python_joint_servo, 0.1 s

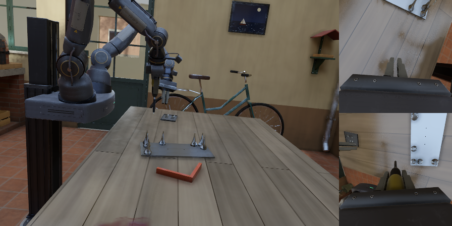R joints -10 17 -10 110 6 53 -13, 407 -157 260, -1 37 -93, 16 -91 -37, 35. L joints 16 37 14 108 0 36 108, 445 135 149, 1 -47 -88, -92 -35 18, 8. Torso joints 547. Base. Camera 482 -1251 415, 0 97 -23, 100 2 9
right.servo_j([-0.166, 0.300, -0.172, 1.923, 0.107, 0.933, -0.230])
right.gripper.move(0.035)
left.servo_j([0.276, 0.643, 0.241, 1.881, -0.001, 0.632, 1.887])
left.gripper.move(0.008)
torso.move(0.547)
base.move(0.000, 0.000, 0.000)

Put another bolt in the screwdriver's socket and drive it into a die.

right.servo_j([-0.305, 0.273, -0.229, 1.939, -0.150, 0.968, 0.006])
right.gripper.move(0.000)
left.servo_j([0.214, 0.622, 0.077, 1.814, -0.035, 0.699, 2.131])
left.gripper.move(0.009)
